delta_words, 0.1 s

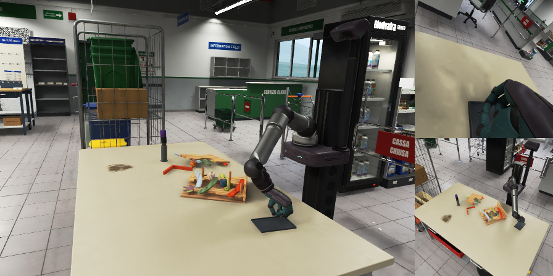R 313 563 1067, 3 100 0, 96 -3 -28, 0, tips 18 41 105, 19 54 106, 6 45 63, -10 42 56, -22 42 51. Base. Camera 573, 1 22 98, 100 -3 0

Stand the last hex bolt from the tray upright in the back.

R up 9 near 1t500503498i500497498m500500500r500501499l501499501
